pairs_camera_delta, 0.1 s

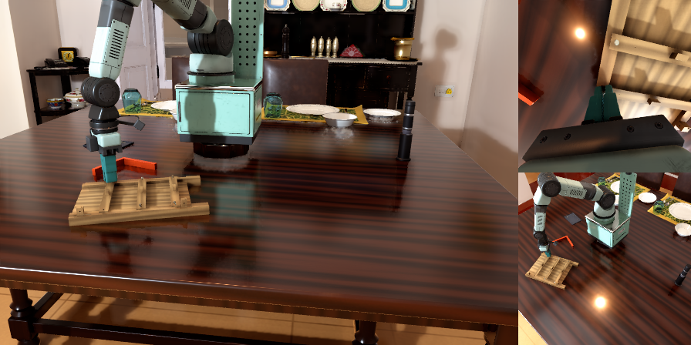R -392 11 1138, 0 95 32, 58 26 -77, 6. Camera 429, 1 -94 -33

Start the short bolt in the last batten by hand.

position x=+0 y=+0 z=+0 rotation rx=+0.1 ry=+0.0 rz=+0.3 grip=-3
